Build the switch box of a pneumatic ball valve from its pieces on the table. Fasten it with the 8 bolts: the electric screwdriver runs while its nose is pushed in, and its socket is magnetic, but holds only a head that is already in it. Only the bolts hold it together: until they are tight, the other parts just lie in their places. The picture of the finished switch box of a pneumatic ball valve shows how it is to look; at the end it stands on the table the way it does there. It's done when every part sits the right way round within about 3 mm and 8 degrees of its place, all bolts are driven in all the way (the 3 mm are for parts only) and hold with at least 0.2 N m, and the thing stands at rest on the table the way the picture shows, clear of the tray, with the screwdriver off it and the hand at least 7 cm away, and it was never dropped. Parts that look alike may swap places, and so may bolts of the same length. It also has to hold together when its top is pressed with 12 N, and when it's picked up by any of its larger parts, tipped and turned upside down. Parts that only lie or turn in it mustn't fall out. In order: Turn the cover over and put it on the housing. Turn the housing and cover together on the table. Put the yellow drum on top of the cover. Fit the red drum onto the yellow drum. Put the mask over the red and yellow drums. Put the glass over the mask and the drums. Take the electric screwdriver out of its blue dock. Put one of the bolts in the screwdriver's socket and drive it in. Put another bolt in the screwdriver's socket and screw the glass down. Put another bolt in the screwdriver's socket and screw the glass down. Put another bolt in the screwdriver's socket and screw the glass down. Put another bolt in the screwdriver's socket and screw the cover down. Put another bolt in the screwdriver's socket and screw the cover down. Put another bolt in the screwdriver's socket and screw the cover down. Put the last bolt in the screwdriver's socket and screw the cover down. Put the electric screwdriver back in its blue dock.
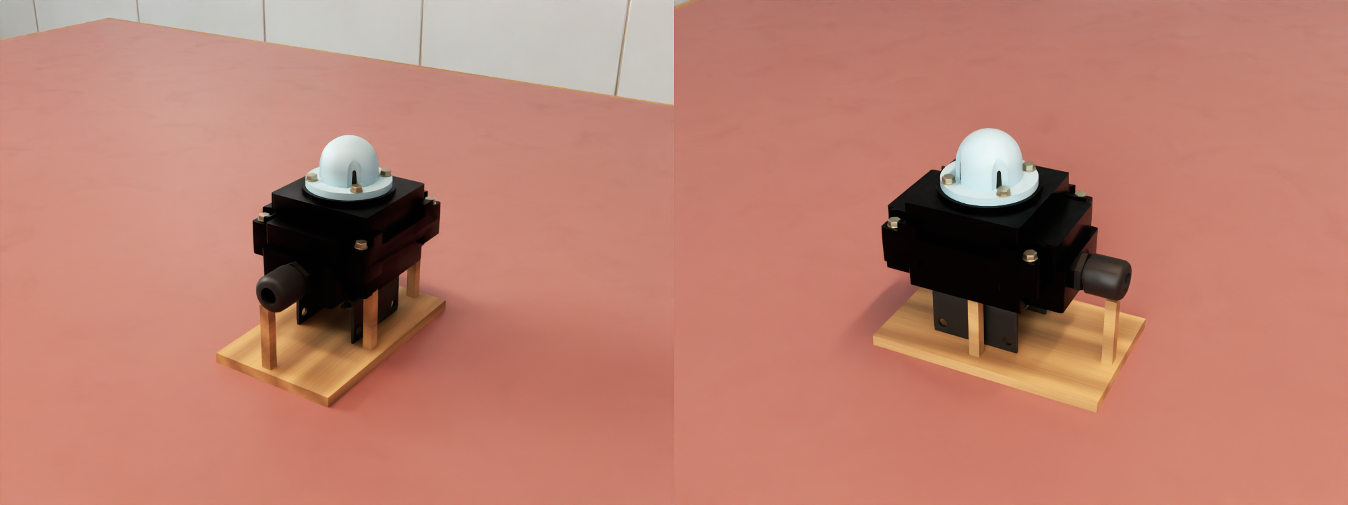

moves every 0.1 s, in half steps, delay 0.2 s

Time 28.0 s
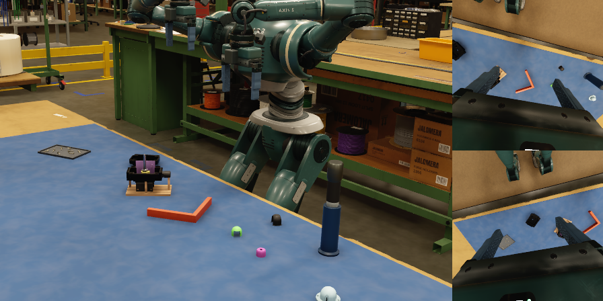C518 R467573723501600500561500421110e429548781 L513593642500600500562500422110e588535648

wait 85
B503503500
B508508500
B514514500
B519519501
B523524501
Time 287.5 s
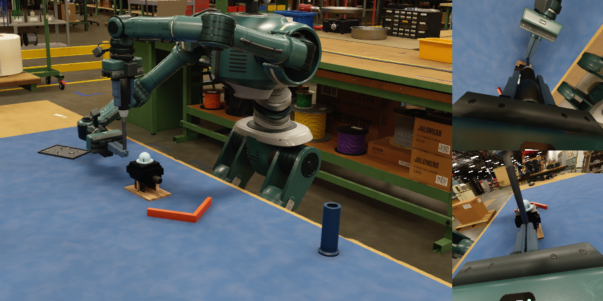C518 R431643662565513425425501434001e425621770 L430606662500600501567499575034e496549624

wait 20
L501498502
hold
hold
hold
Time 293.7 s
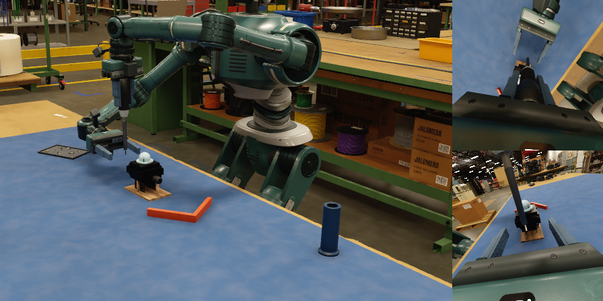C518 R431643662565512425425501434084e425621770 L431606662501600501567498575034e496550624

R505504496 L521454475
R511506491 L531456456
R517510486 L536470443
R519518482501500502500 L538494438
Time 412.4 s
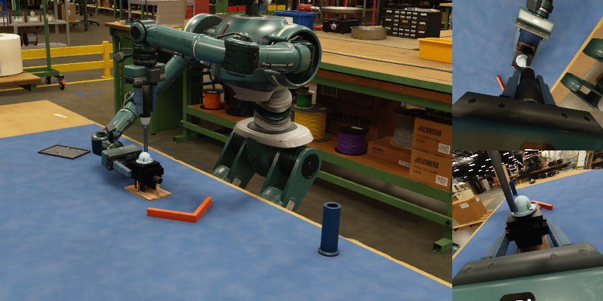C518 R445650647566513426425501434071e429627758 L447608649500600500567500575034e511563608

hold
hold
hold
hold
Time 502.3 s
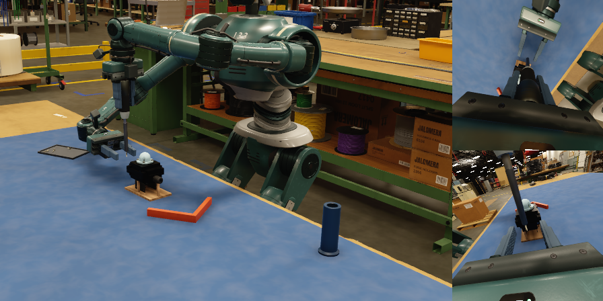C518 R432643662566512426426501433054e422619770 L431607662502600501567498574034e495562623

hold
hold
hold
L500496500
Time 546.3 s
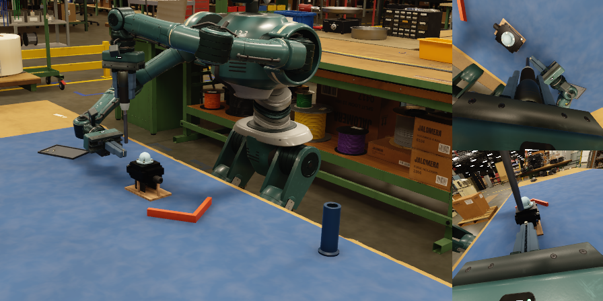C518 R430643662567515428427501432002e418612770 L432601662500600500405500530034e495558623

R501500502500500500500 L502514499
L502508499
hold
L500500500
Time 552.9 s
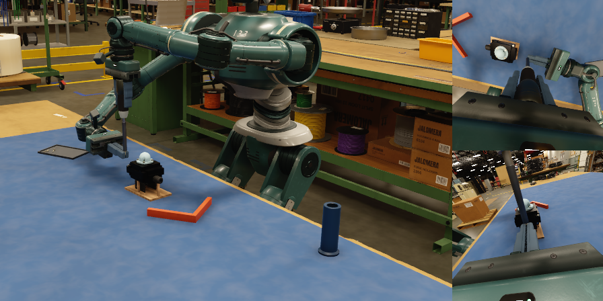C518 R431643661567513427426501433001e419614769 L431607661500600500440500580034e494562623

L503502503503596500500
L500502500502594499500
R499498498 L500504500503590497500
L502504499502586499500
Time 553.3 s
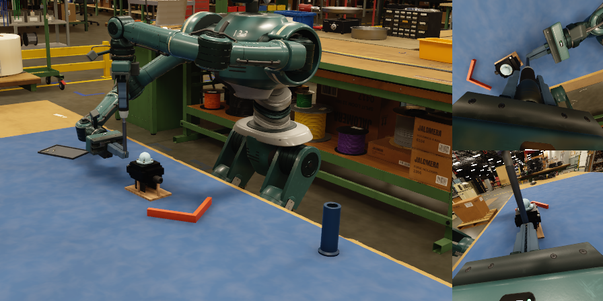C518 R431644662567513427426501432001e419614769 L431607661500600500506500600034e494562623

L503504500502576499500
L503502500502558499500
L501502502503532497500
hold
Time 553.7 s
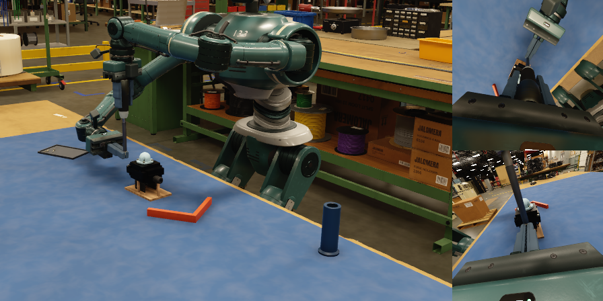C518 R431644661567513427426501433001e419614769 L431607661501600500560500580034e494563623

hold
L503502503502500499500
hold
hold
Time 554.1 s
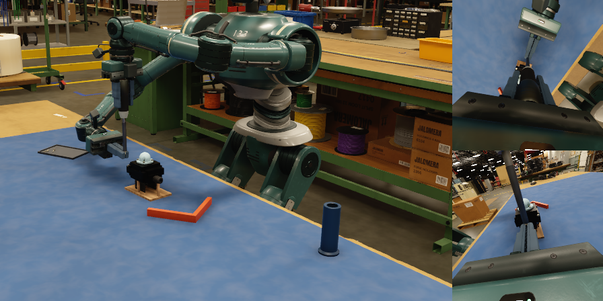C518 R431644661567513427426501432002e419614769 L430607661501600500567499574034e494563623

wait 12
L501502502
L501498502
L501494502
L501490504
hold
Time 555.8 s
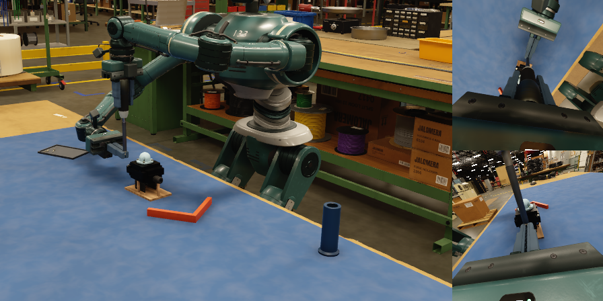C518 R431643661567513427426501432002e419614769 L430607661501600500567499574034e494563623

L500494500
hold
hold
L500496500
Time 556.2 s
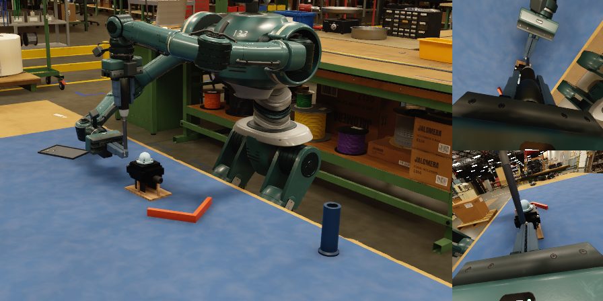C518 R431643661567512427426501433002e419614769 L431606662502600501567498574034e494563623

hold
hold
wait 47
L497502497
L496504495
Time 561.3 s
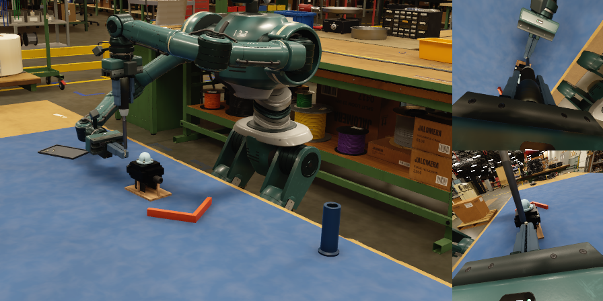C518 R431643661567513427426501433002e419614769 L431605662501600501567498574034e494562623

L495504497
L496504498500496500500
L500502500500478500500
L502500499499456498500
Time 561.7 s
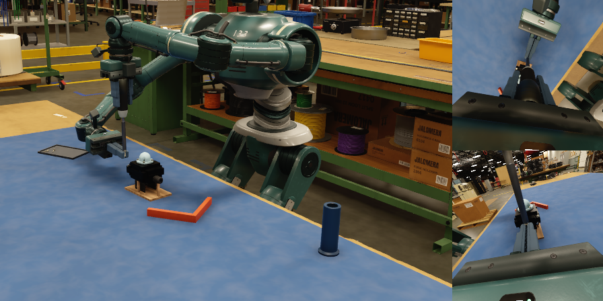C518 R431643661567513427426501433002e419614769 L430606661501600501567498574034e494563623

L503500500499434498500
L503500500499414498500
L503500503497408500500
L500498503497406500500
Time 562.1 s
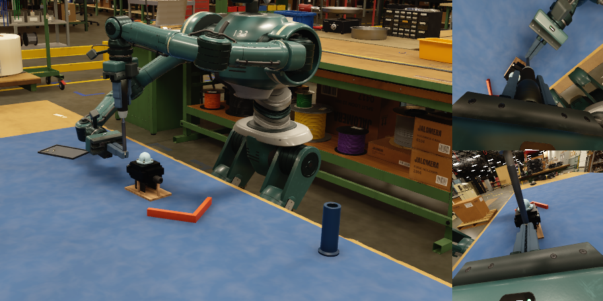C518 R431643661567513427426501433002e419614769 L430607661502600501535498594034e494563623

L497498503497406500500
L496498501499406498500
L498498501500404500500
L501500502498406501500
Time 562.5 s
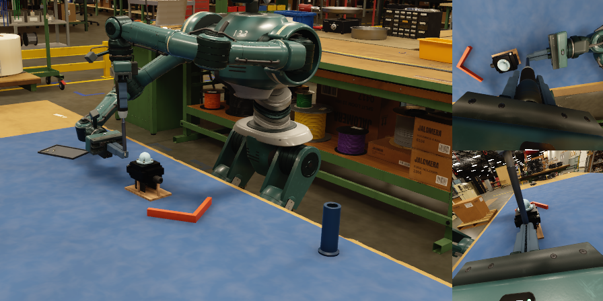C518 R431643661567513427426501433001e419614769 L430607661502600500467500594034e494562624

L501500502498408501500
L500500500499416498500
L499500498499428498500
L500498500499442498500
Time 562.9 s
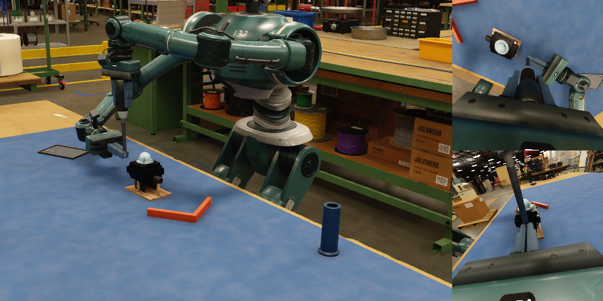C518 R431643661567513427426501433001e419614769 L431607661501600500415501553034e494561624

L500498500500466500500
hold
hold
L500498500500500500500
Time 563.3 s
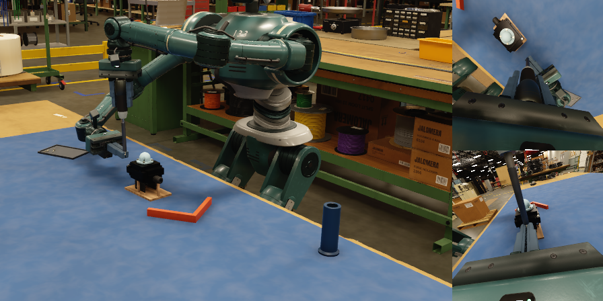C518 R431643661567512427426501433001e419614769 L431607661502600500402502521034e493561624

hold
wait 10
R500500500500500500540
R500500500500500500540
R500500500500500500540
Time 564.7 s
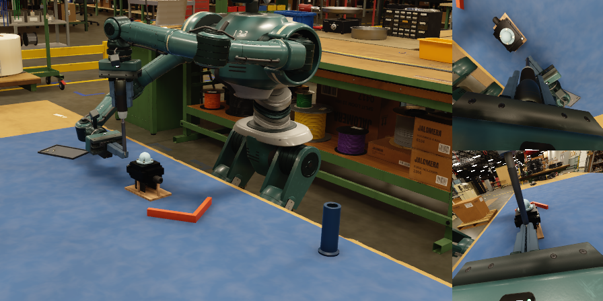C518 R431643661567513427426501433002e419614769 L431607661502600500402502521034e494561624

R500500500500500500540
R500500500500500500540
R500500500500500500540
R500500500500500500540
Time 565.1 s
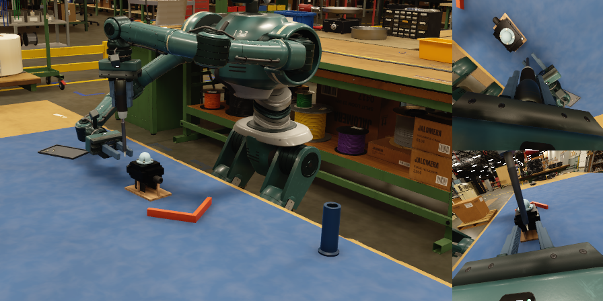C518 R431643661567513427426501433038e419614769 L431607661502600500402502521034e494561624

R500500500500500500533
hold
hold
hold
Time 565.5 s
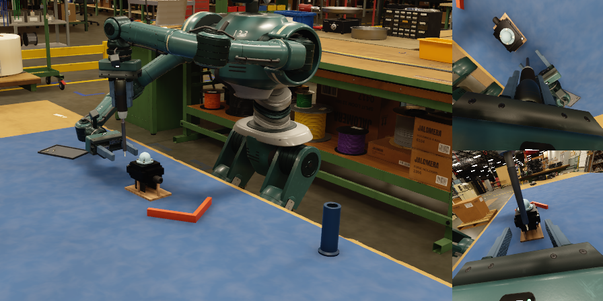C518 R431643661567513427426501433074e419614769 L431607661502600500402502521034e493561624

hold
hold
L501492502
L503484500
R503500500 L509468495
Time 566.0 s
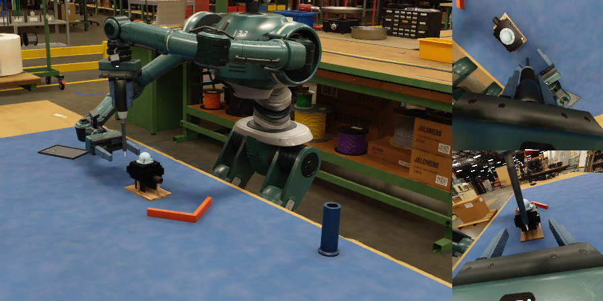C518 R431643661567513427426501433084e419614769 L431607661502600500402502521034e493561624

R506502498 L521454488
R509506492 L538452477
R516510487 L550460467498500501500
R517514483 L561476455e556482449
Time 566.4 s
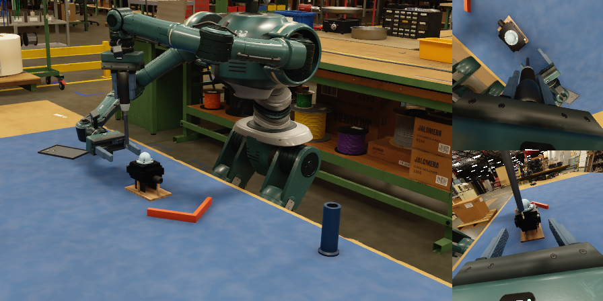C518 R432644661567512427426501433084e420614769 L434600660502600500402502521034e495558623

R519516482 L569490452500500500500e568482444
R522516479 L572504452
R524518475501500502500 L568516457500500500500
R528514472 L561530464
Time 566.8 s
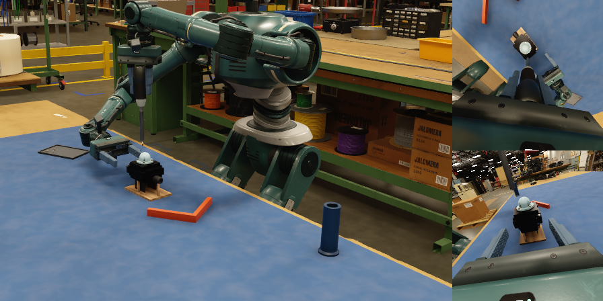C518 R436647657567512427426501432084e421616766 L447596650500600500402500521034e507554612

R533510468 L550540470500500500500
R535508467 L533542481
R530508470 L515534490
R519504479 L505522496500500500500
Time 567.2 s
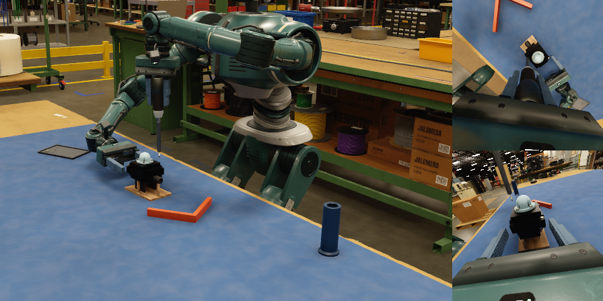C518 R442649651567513427426501432084e423618761 L459603643500600500402500521034e519558604

R510502490 L500512500
L500504500
hold
R500500500500500500460
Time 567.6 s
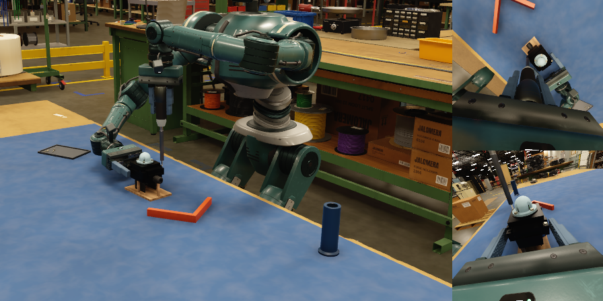C518 R446650647567513427426501432084e424620757 L460607642500600500402500521034e522561602

R500500500500500500460
R500500500500500500460
R500500500500500500460
R501500502500500500490
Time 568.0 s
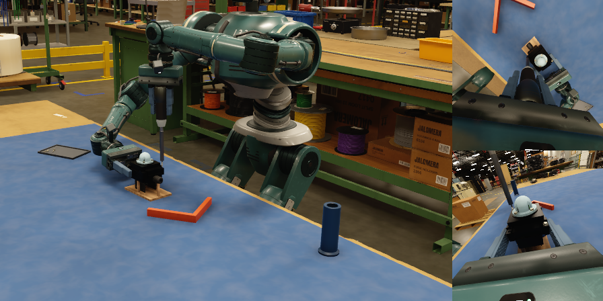C518 R445650647567513427426501433071e424620757 L460607642500600500402500521034e522561602

R501500502500500500490
R501500502500498500490
Re493496498
hold
hold
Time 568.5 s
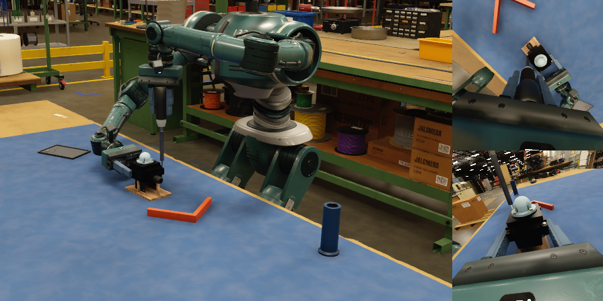C518 R445650647567513427426501433071e424620757 L460607642500600500402500521034e522561602

hold
hold
hold
hold
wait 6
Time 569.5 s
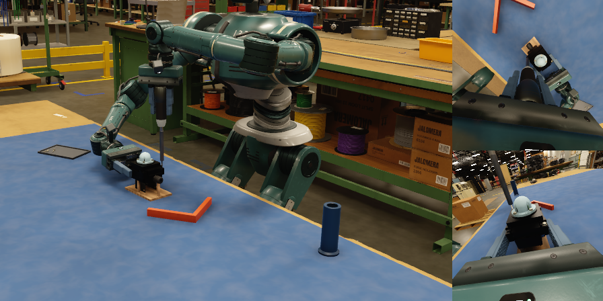C518 R446650647567513427426501433071e423619757 L460607642500600500402500521034e522561602

hold
hold
hold
hold
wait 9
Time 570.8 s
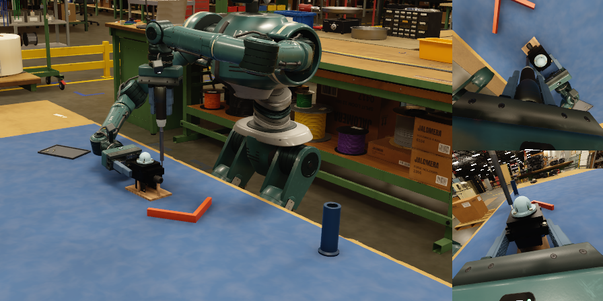C518 R446650647567513427426501432071e423619757 L460607642500600500402500521034e522561602

hold
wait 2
R500500500500500500500
hold
hold
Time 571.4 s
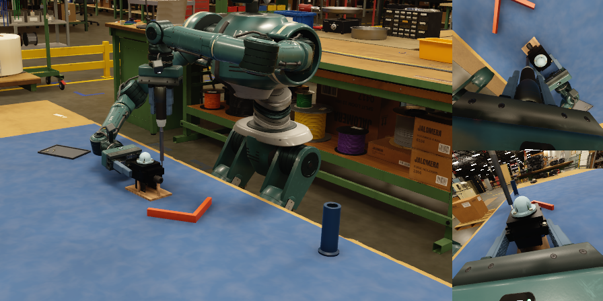C518 R446650647567513427426501432071e423619757 L460607642500600500402500521034e522561602

hold
hold
hold
hold
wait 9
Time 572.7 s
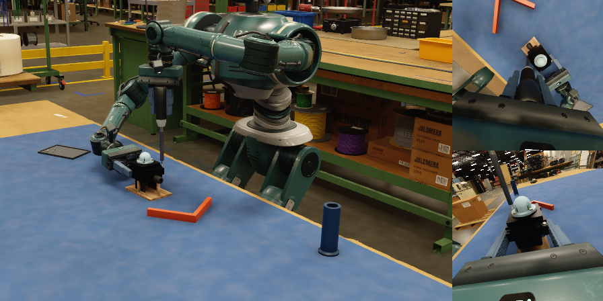C518 R446650647567513427426501432071e423619757 L460607642500600500402500521034e522561602

hold
hold
hold
hold
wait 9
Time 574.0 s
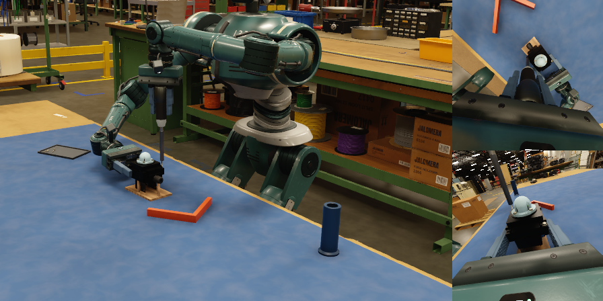C518 R446650647567513427426501432071e423619757 L460607642500600500402500521034e522561602

hold
hold
hold
hold
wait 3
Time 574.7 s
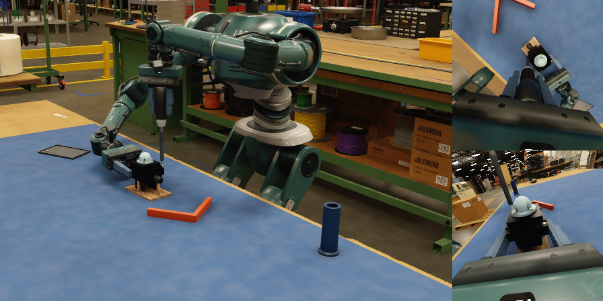C518 R446650647567513427426501432071e423619757 L460607642500600500402500521034e522561602

hold
hold
hold
hold
hold
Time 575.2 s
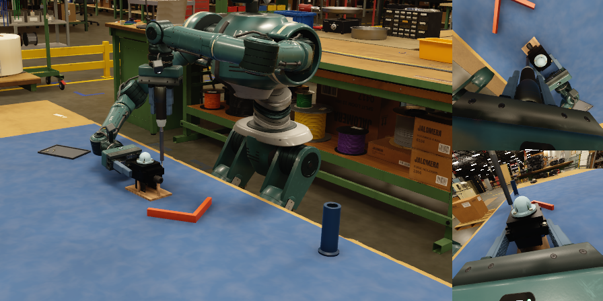C518 R446650647567513427426501432071e423619757 L460607642500600500402500521034e522561602

hold
hold
hold
hold
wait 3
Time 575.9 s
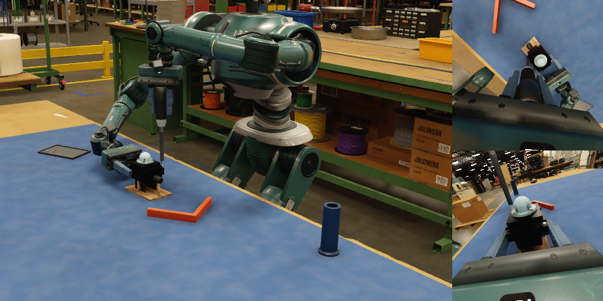C518 R446650647567513427426501432071e423619757 L460607642500600500402500521034e522561602

hold
hold
hold
hold
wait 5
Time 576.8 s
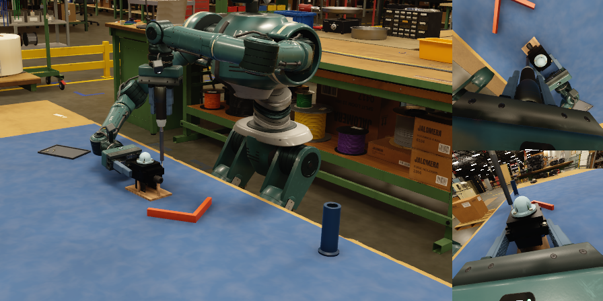C518 R446650647567513427426501432071e423619757 L460607642500600500402500521034e522561602

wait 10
L500502503
L501504504
L501504504
L501504502
L501502502
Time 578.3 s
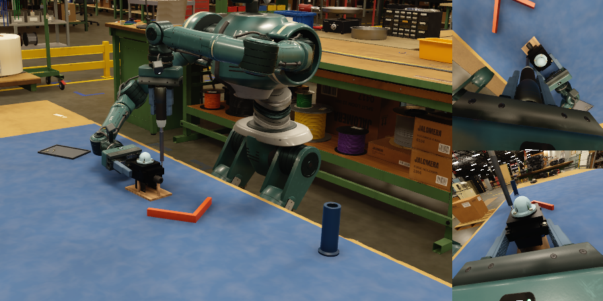C518 R446650647567513427426501432071e423619757 L460608643500600500402500521034e522561602

hold
hold
L498500501
hold
